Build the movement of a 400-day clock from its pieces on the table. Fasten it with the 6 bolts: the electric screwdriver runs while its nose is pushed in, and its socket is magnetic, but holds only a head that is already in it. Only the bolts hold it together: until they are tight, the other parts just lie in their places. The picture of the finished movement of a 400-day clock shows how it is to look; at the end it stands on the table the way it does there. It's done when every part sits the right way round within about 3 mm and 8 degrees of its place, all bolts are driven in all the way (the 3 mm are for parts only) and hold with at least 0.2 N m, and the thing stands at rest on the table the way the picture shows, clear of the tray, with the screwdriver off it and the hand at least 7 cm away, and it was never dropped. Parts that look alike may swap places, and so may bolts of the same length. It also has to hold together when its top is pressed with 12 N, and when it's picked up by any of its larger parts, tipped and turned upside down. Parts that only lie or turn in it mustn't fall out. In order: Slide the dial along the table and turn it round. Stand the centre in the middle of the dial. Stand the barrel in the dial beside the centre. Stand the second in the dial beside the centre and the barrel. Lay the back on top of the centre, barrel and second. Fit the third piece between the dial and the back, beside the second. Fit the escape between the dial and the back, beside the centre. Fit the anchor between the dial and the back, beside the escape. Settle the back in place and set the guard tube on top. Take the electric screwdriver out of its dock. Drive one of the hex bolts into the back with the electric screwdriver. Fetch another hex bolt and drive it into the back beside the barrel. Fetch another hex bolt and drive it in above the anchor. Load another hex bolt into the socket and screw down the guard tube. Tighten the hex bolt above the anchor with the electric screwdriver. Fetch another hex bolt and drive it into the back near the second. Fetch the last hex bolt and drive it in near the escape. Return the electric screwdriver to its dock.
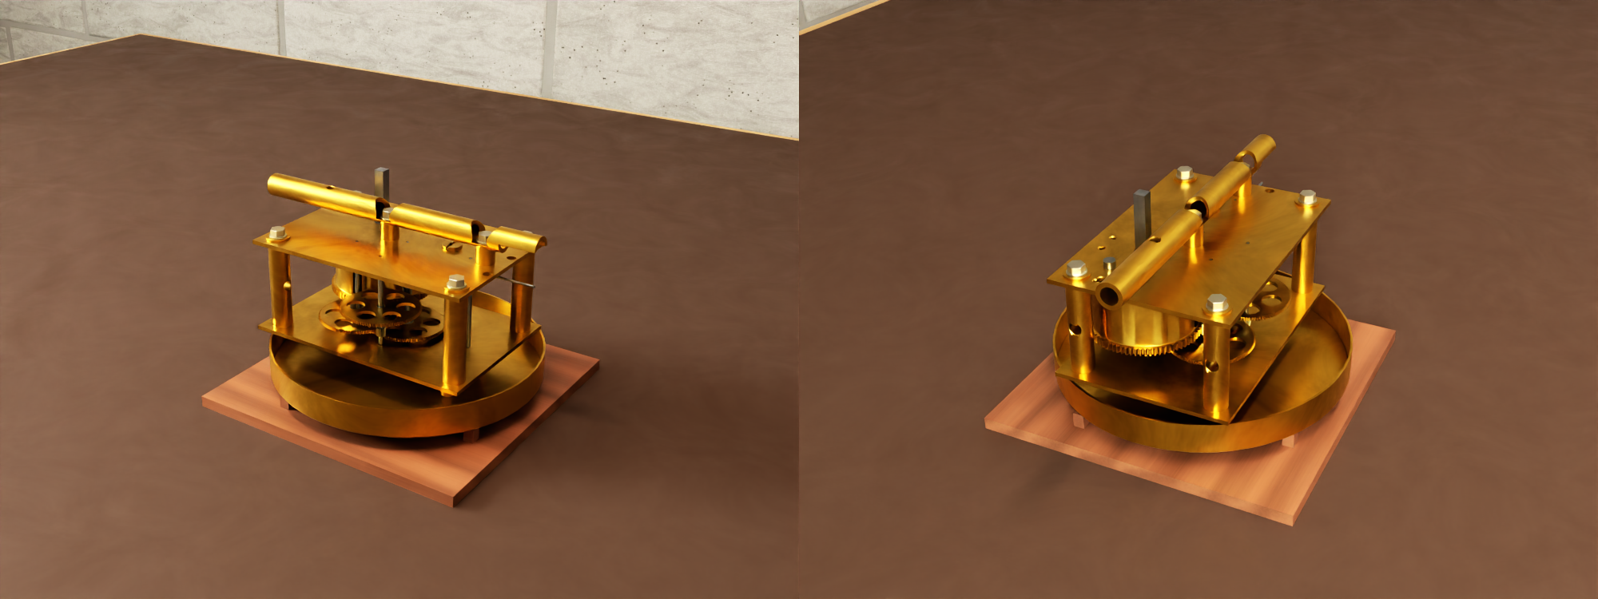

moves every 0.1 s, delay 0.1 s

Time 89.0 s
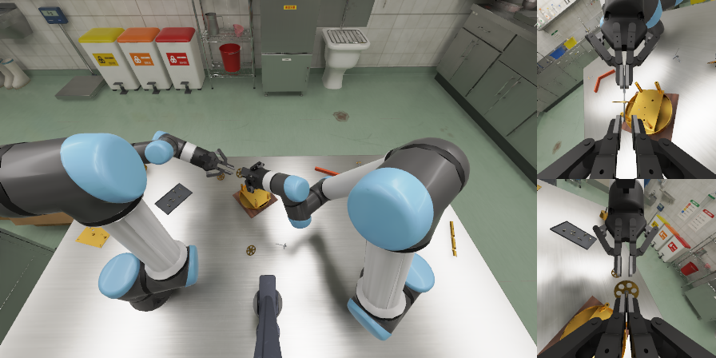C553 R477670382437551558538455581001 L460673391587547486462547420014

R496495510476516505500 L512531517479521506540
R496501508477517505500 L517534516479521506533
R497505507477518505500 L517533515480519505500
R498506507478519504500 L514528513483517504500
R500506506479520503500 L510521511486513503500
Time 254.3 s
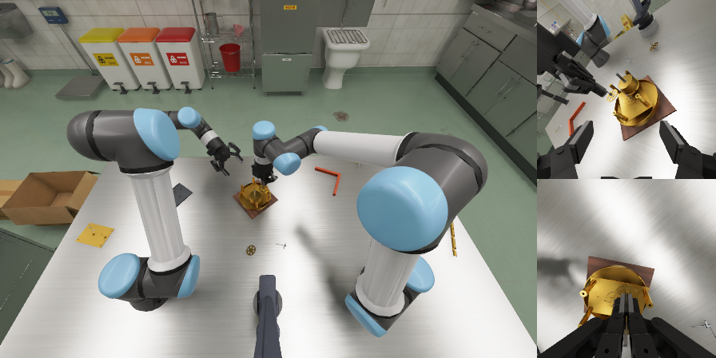C553 R497688384499600500578501437001 L465686401564544437426557464085

L505514502478493517500
L505514502479493517500
L504513502480493516500
L503512502482494514500
L502507501490497508500
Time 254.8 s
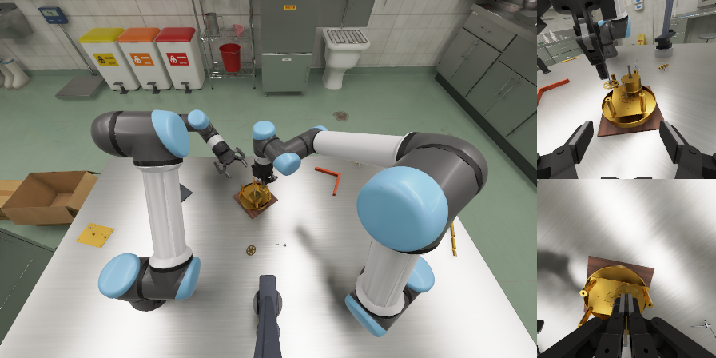C553 R497688384499600500578501437001 L467694402561536430422512439085

hold
L501500500500500500500
L500500500
hold
hold
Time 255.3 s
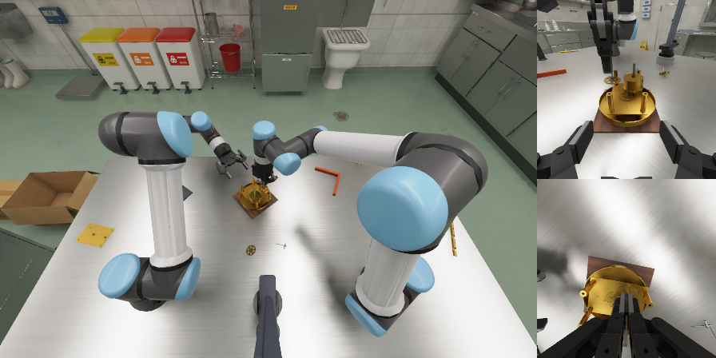C553 R497688384499600500578501437001 L468696402560534428423500436085

hold
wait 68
R500503500500499500500
R499507501499498500500
R499510500499498500500
R499511500499498500500
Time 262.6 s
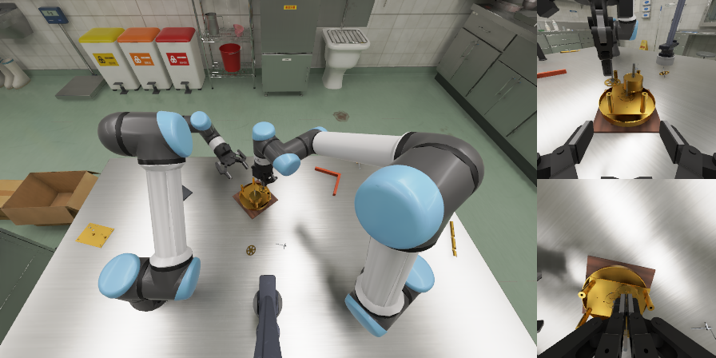C553 R497690384499600499579500438001 L468695402560534428423501436085

R500510500500498501500
R500509500500498501500
R500506500
R499505499500499500500
R497502497
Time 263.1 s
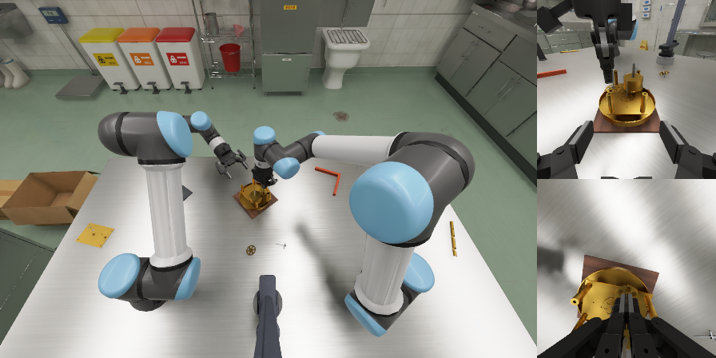C553 R497694384499600499581501441001 L468695402560534428423501436085

R494501494
R493500493
R494500492
R495500494
R496500495
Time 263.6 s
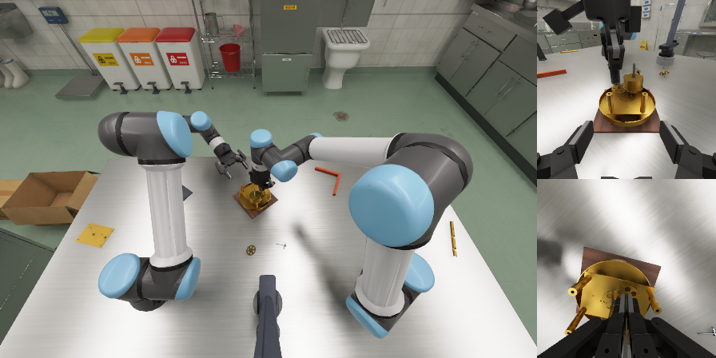C553 R494695381499600499581500441001 L468695402560534428423501436085

R498500497
hold
R500500500499500500500
hold
hold
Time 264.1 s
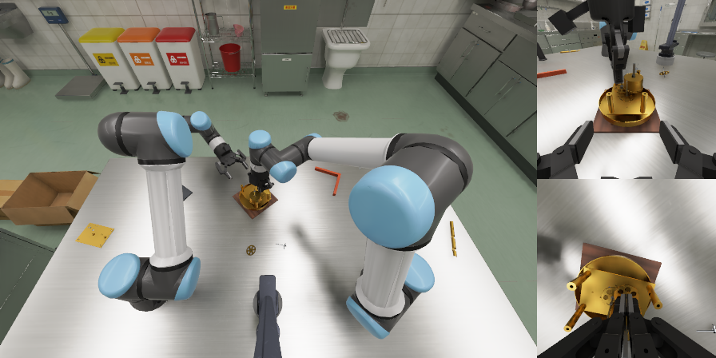C553 R493695380499600498581500441001 L468695402560534428423501436085

hold
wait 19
R500500501
R500500501499500500500
hold
hold
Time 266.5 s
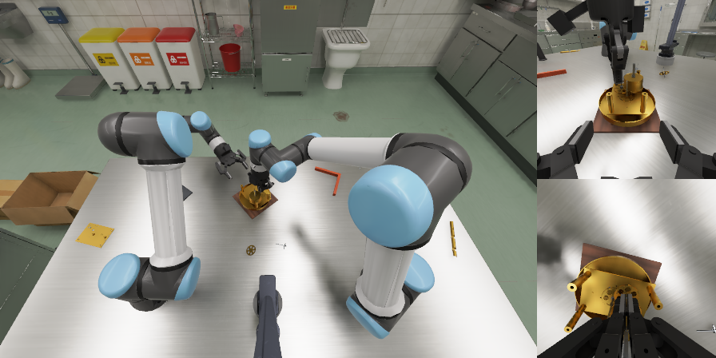C553 R493695380499600498581500441001 L468695402560534428423501436085

hold
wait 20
R500501500
hold
R500502500
hold
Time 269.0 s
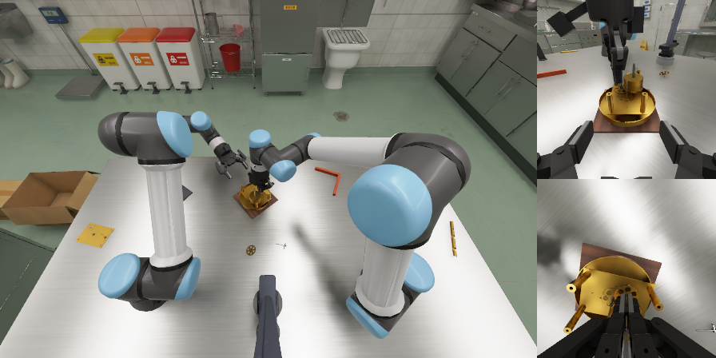C553 R493695380499600497581499441001 L468695402560534428423501436085

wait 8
R500500500
R500499499
R500499499501500500500
R500500499
hold
hold
hold
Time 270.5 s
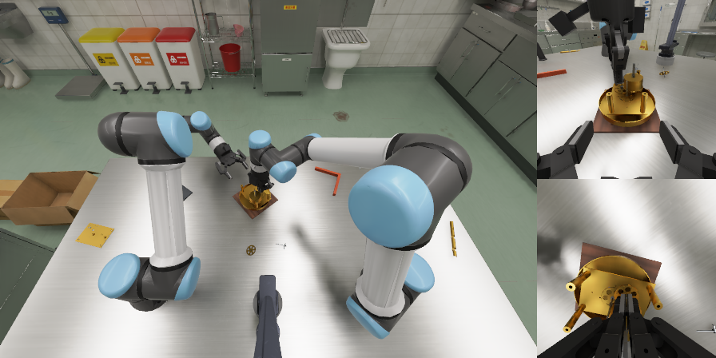C553 R493695380499600498581500441001 L468695402560534428423501436085

hold
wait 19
R501500501499500501500
hold
hold
hold
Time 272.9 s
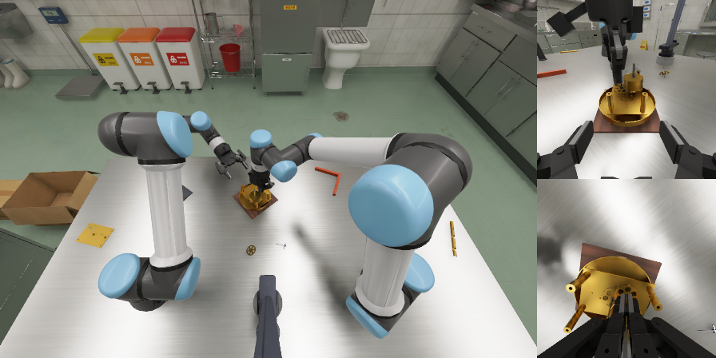C553 R493695380498600497581500441001 L468695402560534428423501436085

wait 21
R500501500
R500502499
hold
hold
R500502500
hold
hold
hold
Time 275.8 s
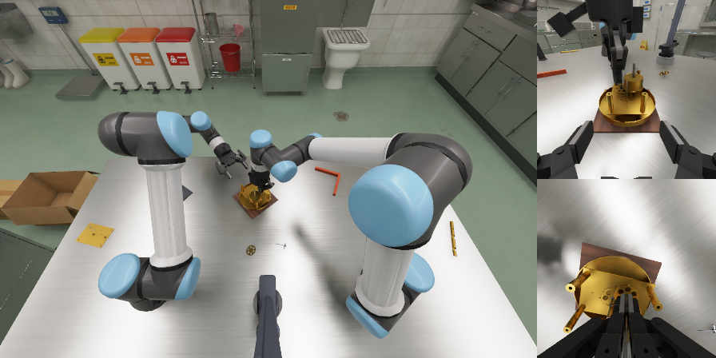C553 R493695380498600497581500441001 L468695402560534428423501436085

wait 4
R500501500
R500500500
R500499500
R500499500500500499500
R499500500
hold
R500500500
hold
hold
hold
